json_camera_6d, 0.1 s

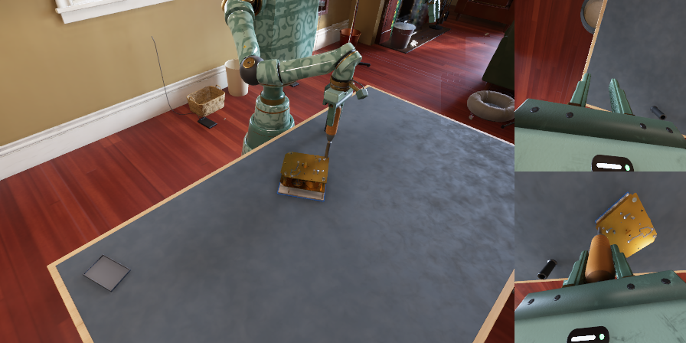R 259 -177 1083, 0 73 68, -64 52 -56, 37. L 729 -634 1320, 31 78 54, -66 58 -47, 33. Base. Camera 866, 0 -74 -68
{"right": {"position": [0.259, -0.177, 1.083], "rotation": [0.769, 0.435, -0.469, -0.640, 0.521, -0.565], "gripper": 0.037}, "left": {"position": [0.729, -0.634, 1.320], "rotation": [0.682, 0.217, -0.699, -0.664, 0.584, -0.466], "gripper": 0.033}, "base": [0.000, 0.000, 0.000]}

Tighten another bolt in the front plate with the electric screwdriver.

{"right": {"position": [0.259, -0.174, 1.085], "rotation": [0.769, 0.437, -0.467, -0.639, 0.518, -0.568], "gripper": 0.027}, "left": {"position": [0.729, -0.634, 1.320], "rotation": [0.682, 0.218, -0.699, -0.664, 0.584, -0.466], "gripper": 0.033}, "base": [0.000, 0.000, 0.000]}
